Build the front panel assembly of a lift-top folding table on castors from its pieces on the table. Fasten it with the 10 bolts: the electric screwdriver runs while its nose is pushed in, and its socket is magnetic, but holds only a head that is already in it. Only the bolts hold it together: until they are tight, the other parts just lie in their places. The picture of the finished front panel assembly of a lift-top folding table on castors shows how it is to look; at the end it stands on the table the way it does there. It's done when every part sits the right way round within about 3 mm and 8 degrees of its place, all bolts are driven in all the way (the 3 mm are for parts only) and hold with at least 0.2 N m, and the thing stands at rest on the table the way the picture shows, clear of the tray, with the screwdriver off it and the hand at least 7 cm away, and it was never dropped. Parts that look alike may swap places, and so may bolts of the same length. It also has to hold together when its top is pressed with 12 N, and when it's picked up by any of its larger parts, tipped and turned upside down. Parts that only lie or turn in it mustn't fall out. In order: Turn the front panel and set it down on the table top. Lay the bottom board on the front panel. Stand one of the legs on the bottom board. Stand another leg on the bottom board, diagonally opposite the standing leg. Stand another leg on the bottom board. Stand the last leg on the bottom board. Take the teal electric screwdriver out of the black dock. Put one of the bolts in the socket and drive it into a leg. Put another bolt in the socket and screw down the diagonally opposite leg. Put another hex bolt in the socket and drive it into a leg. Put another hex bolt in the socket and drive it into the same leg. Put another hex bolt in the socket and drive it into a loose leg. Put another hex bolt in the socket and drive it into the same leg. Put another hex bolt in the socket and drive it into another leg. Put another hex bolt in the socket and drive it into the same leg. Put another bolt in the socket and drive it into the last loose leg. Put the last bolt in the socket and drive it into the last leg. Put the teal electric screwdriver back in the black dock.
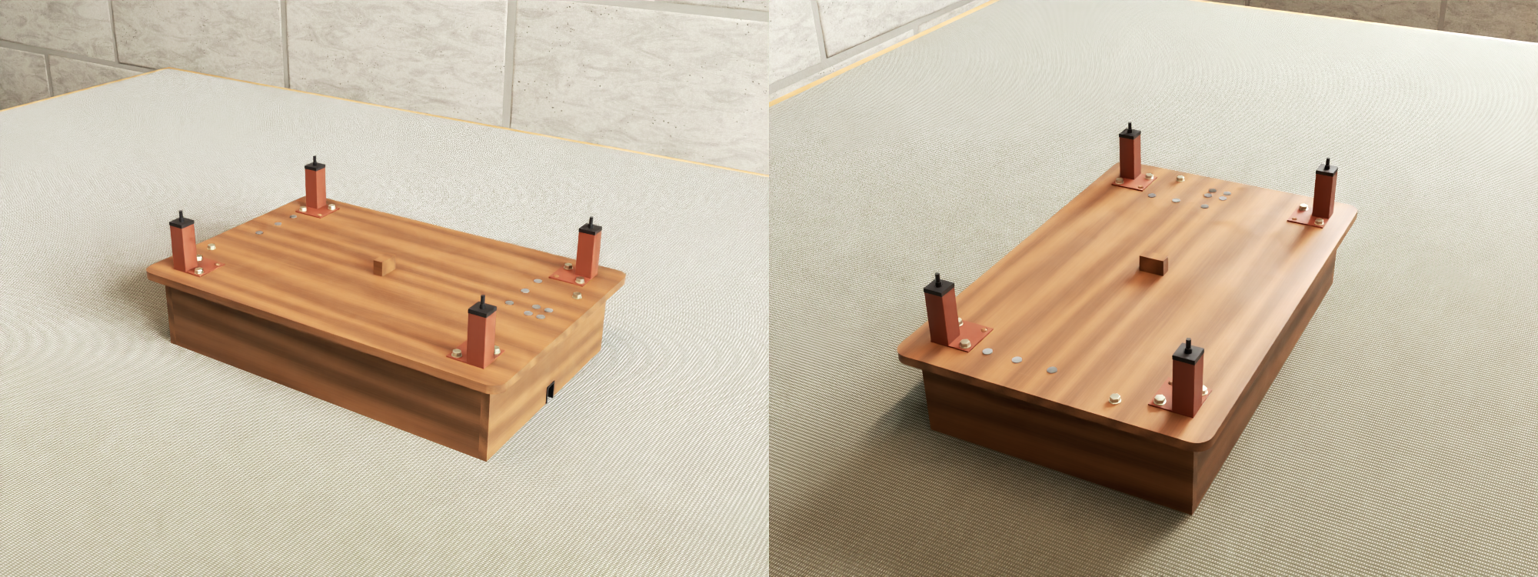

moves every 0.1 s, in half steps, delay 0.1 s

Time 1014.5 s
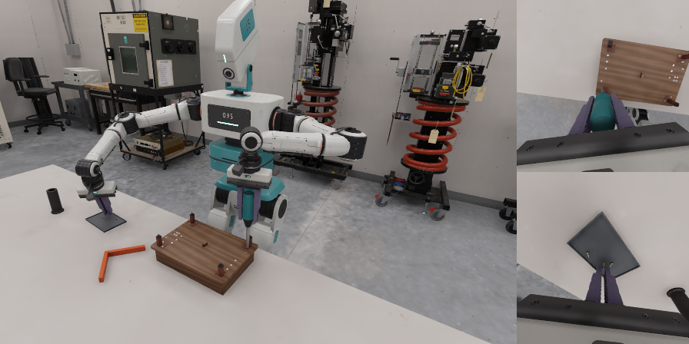C524 R347668506492593537402500480007e361581552 L499627438500600500403500523037e574564447

R498502476500446500500
R498502478500452500500
R499506484500466500500
R499510492500484500500
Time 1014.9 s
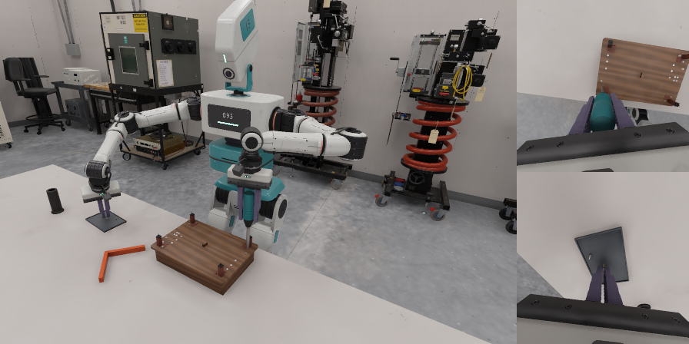C524 R347668501478593531418500443006e361580551 L499627438499600500403499523037e574565448

R500512498500494498500 L500506498
R500508498
R500504500
hold
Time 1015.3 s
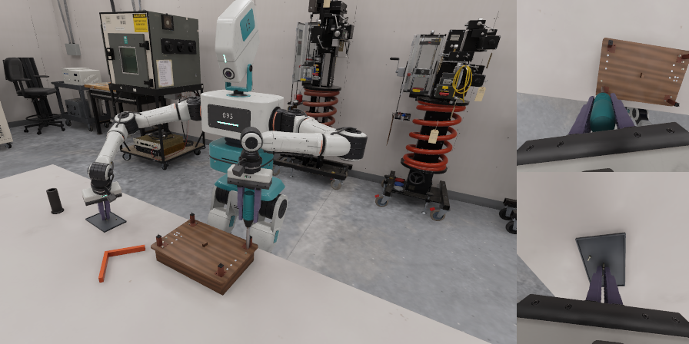C524 R346670500477593529423500436006e361581550 L499627438499600500403499523037e574565448

L500506498
hold
hold
hold
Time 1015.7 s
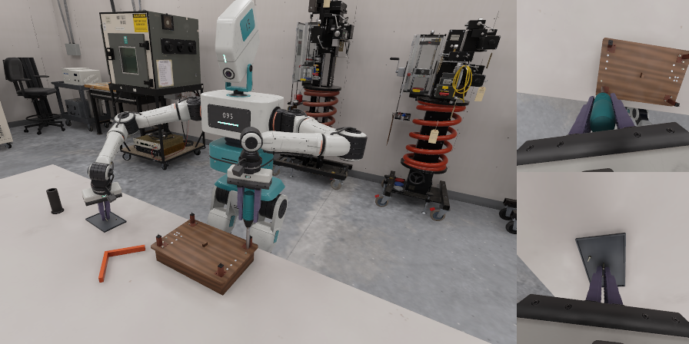C524 R347671500477593529423500437006e361581550 L499628438499600500403499523037e574565448

R500500498500500500514 L500506498
R500500498500500500505 L500508498
hold
L500508498
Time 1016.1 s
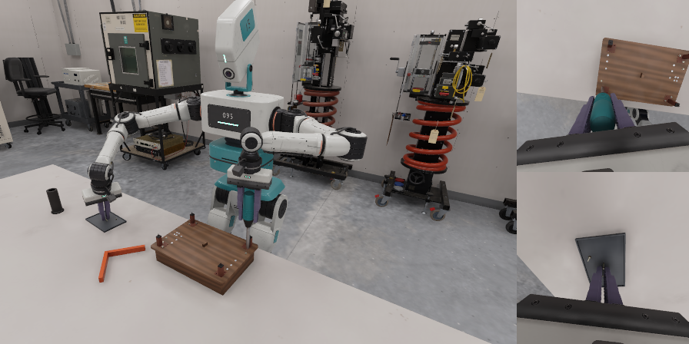C524 R347671500477593529423500437006e361581550 L499628438499600500403499523037e574565448

R500502500500500500494
R500502500500500500496
hold
hold
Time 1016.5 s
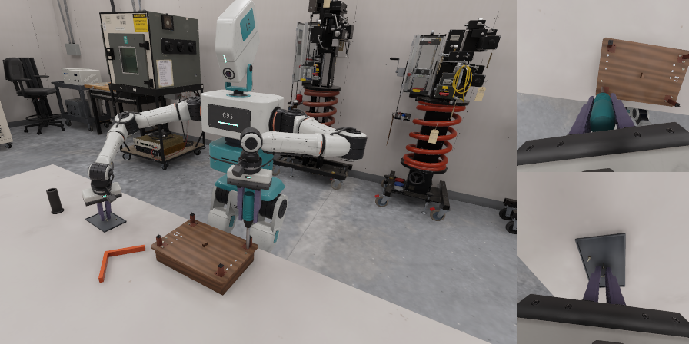C524 R347671500477593529423500437014e361581550 L499628438499600500403499523037e574565447

hold
hold
hold
hold
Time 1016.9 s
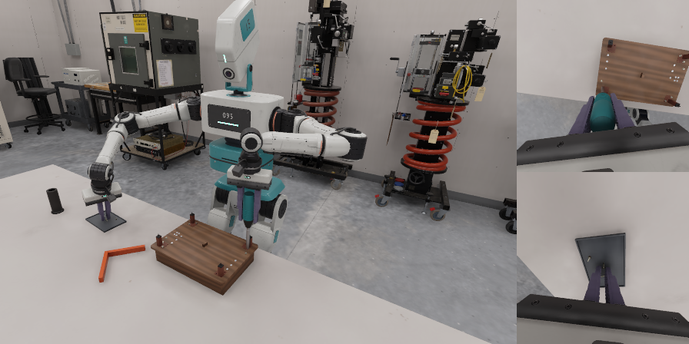C524 R347671500477593529423500437010e361581550 L499628438499600500403499523037e574565447

hold
hold
hold
hold
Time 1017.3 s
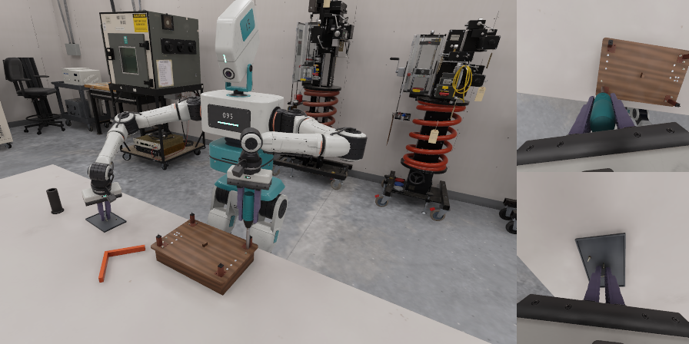C524 R347671500477593529423500437010e361581550 L499628438499600500403499523037e574565447

hold
hold
hold
hold
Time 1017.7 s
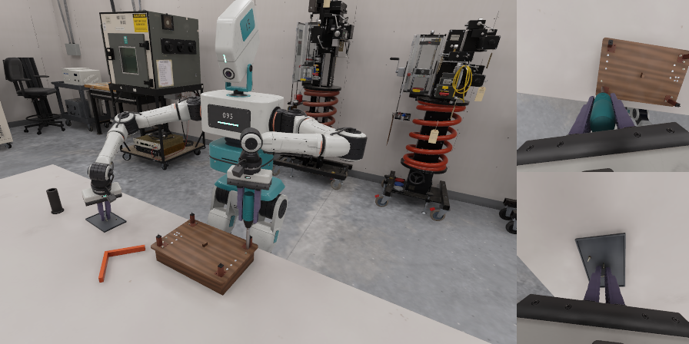C524 R347671500477593529423500437010e361581550 L499628438499600500403499523037e574565447

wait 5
R500498500
R500494500500504502500 L500508498
R500490498496510502500
R502488496492522505500 L500508498
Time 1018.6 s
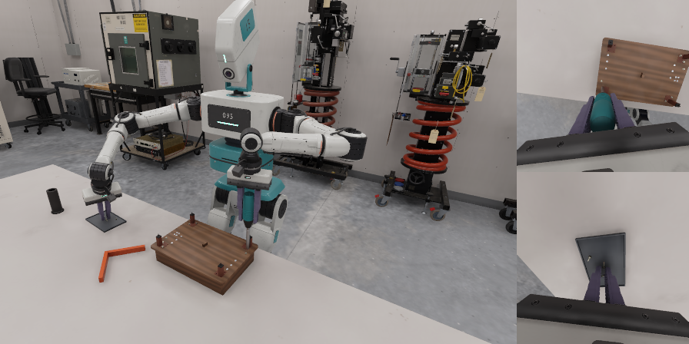C524 R347670500477593529422500437010e361581550 L499628438500600500403500523037e574565447

R504488498489538507500
R504492498483554509500 L500508498
R504496496479564512500
R504498496477570512500
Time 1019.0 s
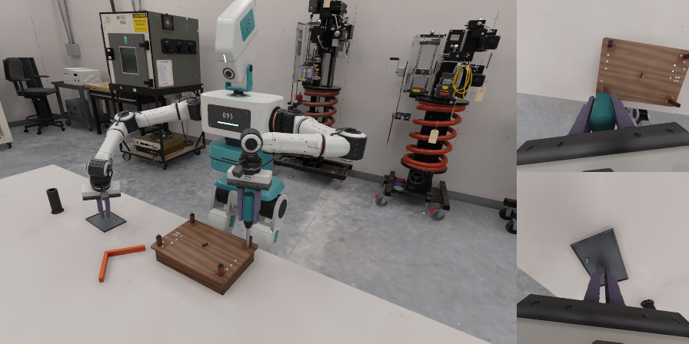C524 R347668499479594526408491462010e360580553 L499629438499600500403499523037e574565447

R504500498477572510500e493496519
R502500498479572508500
R502500496481574508500 L500508498
R504500496481574508500
